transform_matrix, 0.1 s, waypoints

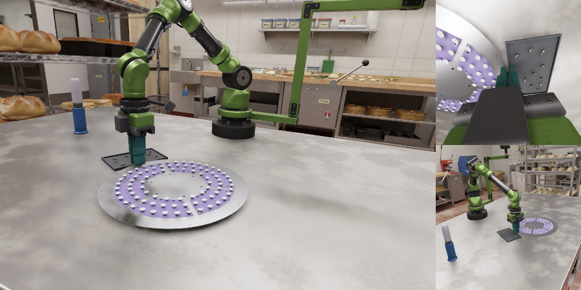R 445 -98 21, 0 0 -100, -39 -92 0, 6. Camera 933 319 263, -88 -36 -30, -39 92 5
matrix: 0.920 -0.393 -0.002 0.445 -0.393 -0.920 0.004 -0.098 -0.003 -0.003 -1.000 0.021; gripper: 0.006

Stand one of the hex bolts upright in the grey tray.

matrix: 0.917 -0.399 0.004 0.445 -0.399 -0.917 -0.001 -0.099 0.004 -0.001 -1.000 0.020; gripper: 0.007
